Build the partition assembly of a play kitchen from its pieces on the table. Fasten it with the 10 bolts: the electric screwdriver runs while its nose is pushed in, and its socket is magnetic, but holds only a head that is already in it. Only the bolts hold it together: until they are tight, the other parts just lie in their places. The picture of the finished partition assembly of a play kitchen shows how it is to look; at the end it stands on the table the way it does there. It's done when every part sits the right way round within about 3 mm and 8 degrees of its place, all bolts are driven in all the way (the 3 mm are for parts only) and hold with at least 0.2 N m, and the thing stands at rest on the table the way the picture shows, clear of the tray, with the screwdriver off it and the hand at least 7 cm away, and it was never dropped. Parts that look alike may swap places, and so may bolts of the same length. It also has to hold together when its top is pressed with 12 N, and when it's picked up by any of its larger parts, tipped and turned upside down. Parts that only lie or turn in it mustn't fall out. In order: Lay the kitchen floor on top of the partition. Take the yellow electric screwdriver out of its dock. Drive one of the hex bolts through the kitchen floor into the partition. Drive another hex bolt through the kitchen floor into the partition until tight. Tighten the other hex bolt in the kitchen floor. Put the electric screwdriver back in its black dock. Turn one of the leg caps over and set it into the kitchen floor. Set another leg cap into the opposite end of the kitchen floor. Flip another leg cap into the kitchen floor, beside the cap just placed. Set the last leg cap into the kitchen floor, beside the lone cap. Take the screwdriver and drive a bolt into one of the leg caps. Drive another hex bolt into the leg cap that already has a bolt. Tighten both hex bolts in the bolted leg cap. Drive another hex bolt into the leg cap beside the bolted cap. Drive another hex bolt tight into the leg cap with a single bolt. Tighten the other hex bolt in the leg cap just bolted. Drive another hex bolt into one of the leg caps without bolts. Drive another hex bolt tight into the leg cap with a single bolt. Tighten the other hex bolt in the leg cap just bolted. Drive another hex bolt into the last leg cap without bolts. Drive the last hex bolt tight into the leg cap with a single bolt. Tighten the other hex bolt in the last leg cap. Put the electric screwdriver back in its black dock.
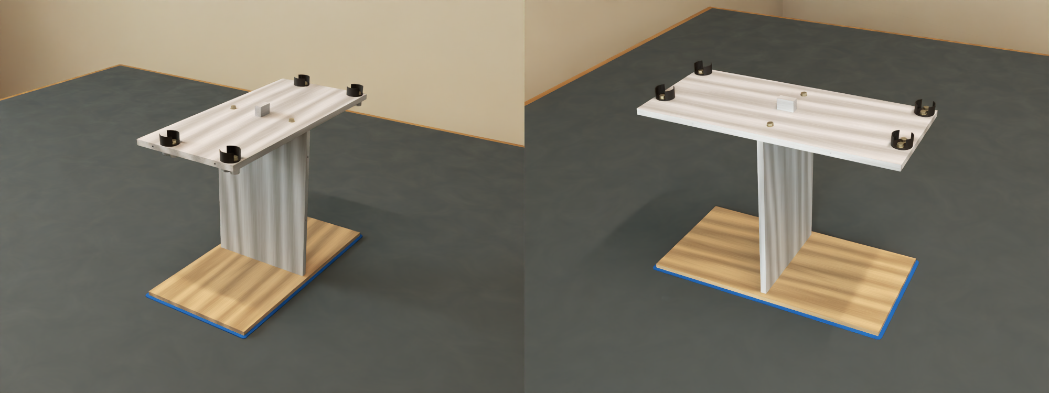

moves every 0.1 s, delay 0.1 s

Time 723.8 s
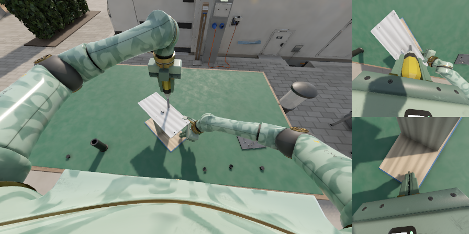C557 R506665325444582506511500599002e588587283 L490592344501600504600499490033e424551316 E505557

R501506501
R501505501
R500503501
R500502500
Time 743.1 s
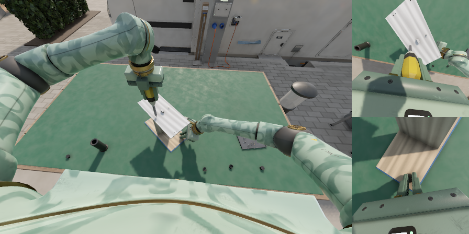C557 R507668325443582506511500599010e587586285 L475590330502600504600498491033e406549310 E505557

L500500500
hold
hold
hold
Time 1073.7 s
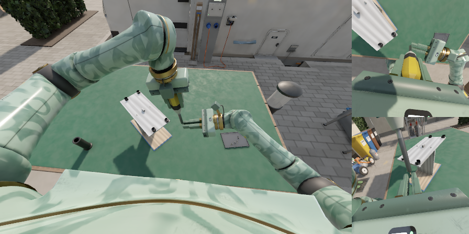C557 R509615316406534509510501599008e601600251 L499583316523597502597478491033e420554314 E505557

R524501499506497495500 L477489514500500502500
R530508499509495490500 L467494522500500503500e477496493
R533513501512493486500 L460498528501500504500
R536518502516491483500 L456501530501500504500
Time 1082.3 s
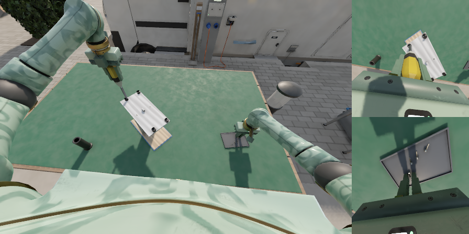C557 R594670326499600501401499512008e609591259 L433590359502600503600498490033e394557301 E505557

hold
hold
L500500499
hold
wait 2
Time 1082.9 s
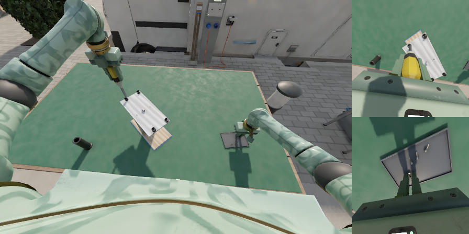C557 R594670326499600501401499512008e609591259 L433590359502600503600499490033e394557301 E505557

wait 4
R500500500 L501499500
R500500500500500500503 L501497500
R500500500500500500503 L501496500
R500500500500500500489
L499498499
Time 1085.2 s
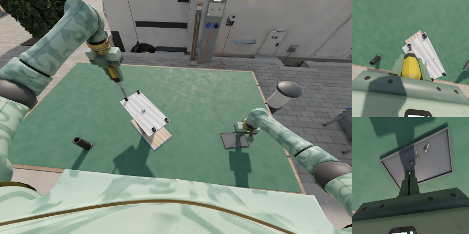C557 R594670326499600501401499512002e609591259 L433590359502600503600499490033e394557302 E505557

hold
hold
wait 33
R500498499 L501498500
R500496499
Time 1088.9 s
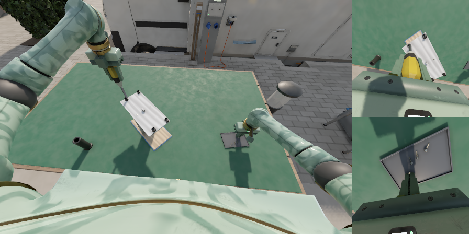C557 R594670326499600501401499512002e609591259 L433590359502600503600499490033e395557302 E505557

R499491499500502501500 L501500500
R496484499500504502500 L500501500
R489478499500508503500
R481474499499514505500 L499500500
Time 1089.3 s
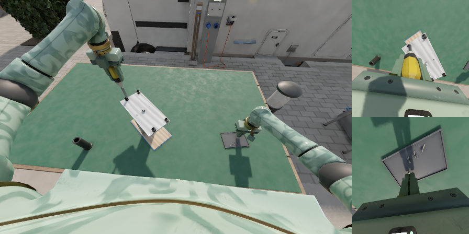C557 R593665325497600501401497516002e611590258 L433591360502600503600498490033e395557302 E505557

R471473500498520508500
R462476501498524510500 L501500499
R455480502497527511500
R452483502496528512500 L500499498
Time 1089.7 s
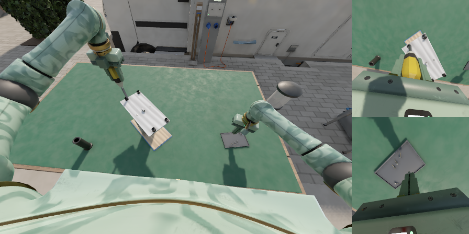C557 R577654326485599502414486549002e612589259 L433591360502600503600499490033e395557302 E505557

R451487501495528512500 L499499499
R451491501494528512500
R451494500493527512500e484513503 L499499500
R453494500492527512500 L499499500
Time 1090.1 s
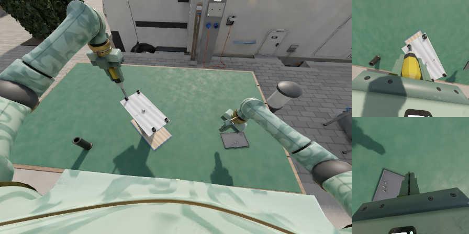C557 R560650327471596503440479577002e608591261 L433592359502600503600498490033e395558301 E505557

R453494499491526512500
R452495498490526512500 L500499499
R450497498490525512500 L501499498
R448499499489524512500 L501500498
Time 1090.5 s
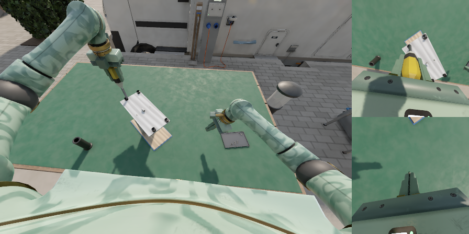C557 R540648327456590504477484596002e601596262 L433592360502600503600499490033e395558301 E505557

R448501500490520510500
R448503500491517508500e469515503
R449505500494512506500
R450507499496508504500
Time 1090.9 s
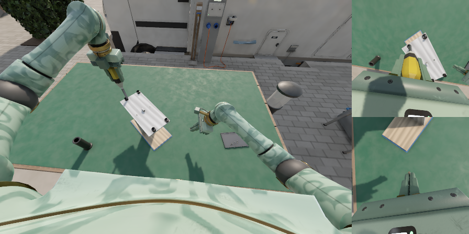C557 R518649327446584505506497600002e590601264 L433592359502600503600499490033e395558301 E505557

R450509500498504502500
R451513501
R455517500
R459522498
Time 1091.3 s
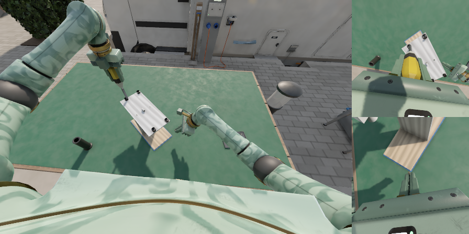C557 R495655327444583505510501599002e571605268 L433592359502600503600499490033e395558301 E505557

R466523498
R474521500
R485515501501500500500
R494509501
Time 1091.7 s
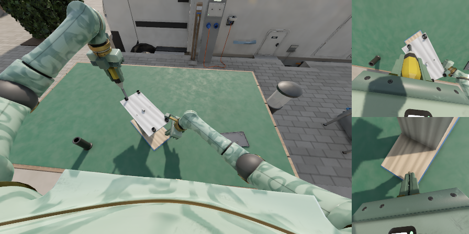C557 R483664327444582506511500599002e560606269 L433592359502600503600498490033e395558301 E505557

R499506500
R500506500
R500507501
R500506501
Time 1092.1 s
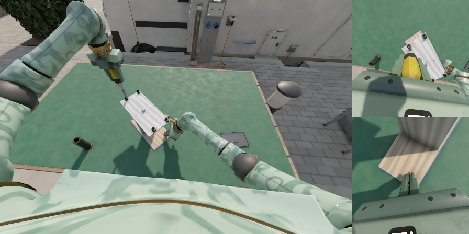C557 R483667327444582506510500599002e558605269 L433592359502600503600499490033e395558301 E505557

R500503500
R500502499
R500502499
R500501500
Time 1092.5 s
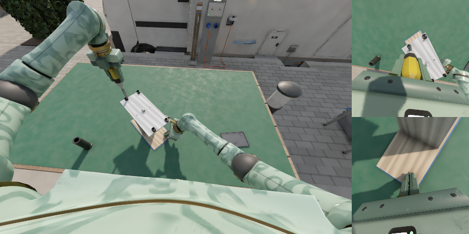C557 R483668327443582506510500599002e557605269 L433592359502600503600499490033e395558301 E505557

hold
R500501500
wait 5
L500500500
L500501500
L500502500
L500503500
L500503500
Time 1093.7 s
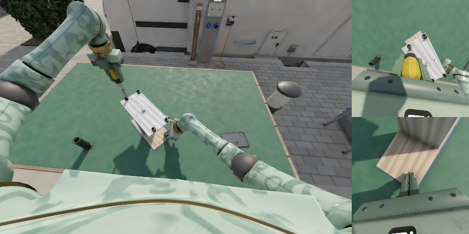C557 R483668328443582506510500599002e557605269 L433592359502600503600499490033e395558302 E505557

L500503500
hold
hold
hold
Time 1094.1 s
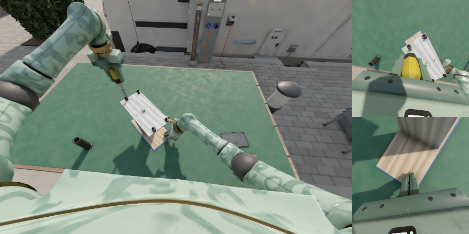C557 R483668328443582506510500599002e557605269 L433592360502600504600498490033e395558302 E505557

L499503500
hold
hold
L500502500
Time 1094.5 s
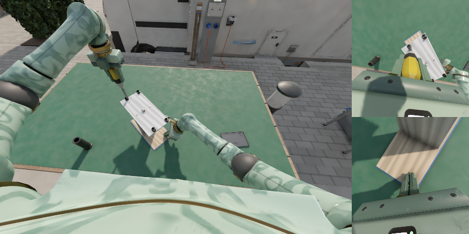C557 R483668328443582506510500599002e557605269 L433592360502600503599498490033e395558302 E505557

hold
hold
hold
hold
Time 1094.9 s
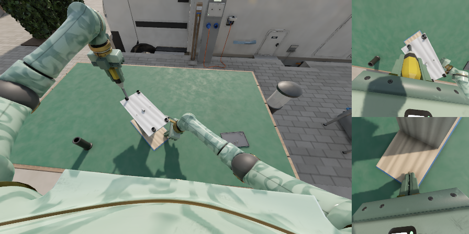C557 R483668328443582506510500599002e557605269 L433592360502600503599498490033e395558302 E505557

hold
hold
hold
L499501500
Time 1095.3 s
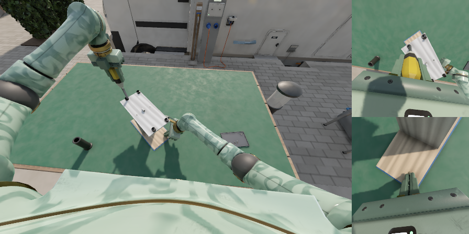C557 R483668328443582506510500599002e557605269 L433592360502600503599498490033e395558302 E505557

L499499500
hold
hold
hold
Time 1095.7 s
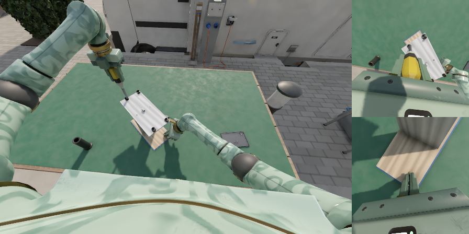C557 R483668327443582506510500599002e557605269 L433592360502600503599498490033e395558302 E505557

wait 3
L499500500
L500498500
L501496500
L501495500
L501495500
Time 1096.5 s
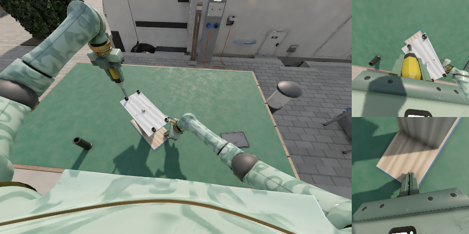C557 R483668327443582506510500599002e558605269 L434591360502600503600499490033e395557302 E505557

L500496499
L499497499
hold
hold
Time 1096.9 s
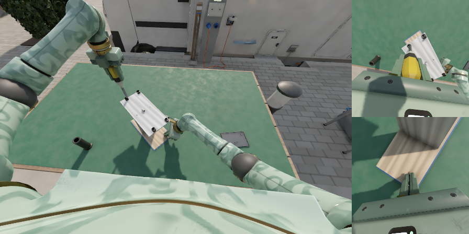C557 R483668327443582506510500599002e557605269 L433590360502600503600499490033e395556302 E505557

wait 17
L499500500
hold
L499500500
L500500500
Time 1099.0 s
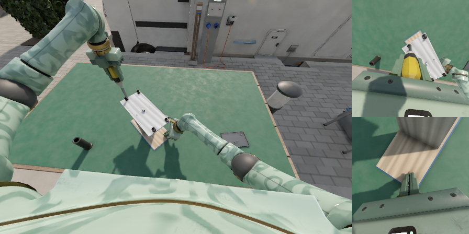C557 R483668327443582506510500599002e557605269 L433591360502600503600498490033e395557302 E505557

hold
L500499499
hold
hold
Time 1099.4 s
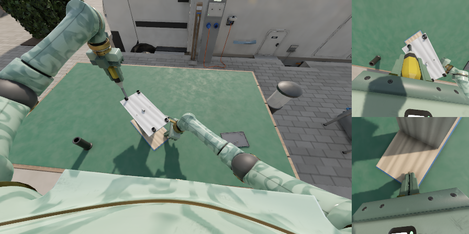C557 R483668327443582506510500599002e557605269 L433591360502600503600499490033e395557302 E505557

L500499500
L500499501
L501499501
L502499500
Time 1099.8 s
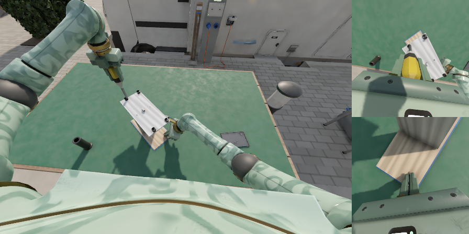C557 R483668327443582506510500599002e557605269 L433591360502600503600498490033e395557302 E505557

L502500499
L500500499
hold
L499499499
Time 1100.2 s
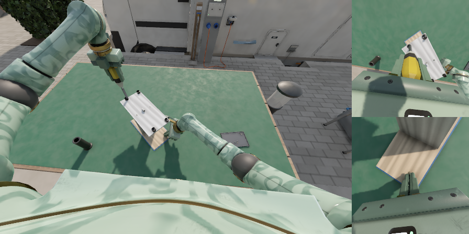C557 R483668327443582506510500599002e557605269 L433592360502600503600499490033e395557302 E505557

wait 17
L500499500
hold
L499499500
hold
hold
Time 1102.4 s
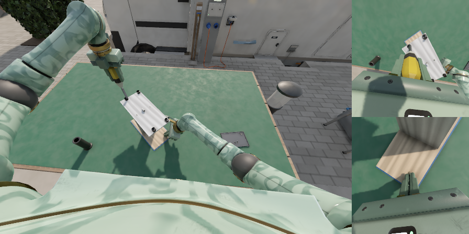C557 R483668327443582506510500599002e557605269 L433592360502600503600498490033e395557301 E505557

hold
hold
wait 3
L501499499
hold
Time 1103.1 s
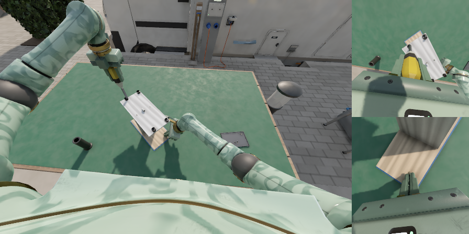C557 R483668327443582506510500599002e557605269 L433592360502600503600498490033e395557301 E505557

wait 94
L500499500
L500500500
hold
hold
hold
hold
hold
hold
hold
L500501500
hold
L500503499
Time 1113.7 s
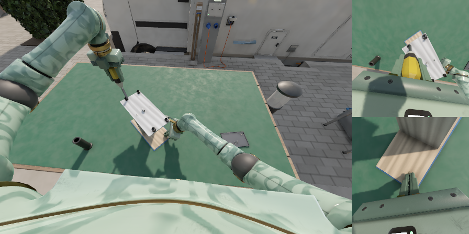C557 R483668328443582506510500599002e557605269 L433592360502600503600498490033e395557302 E505557

hold
L500503499
L500503500
hold
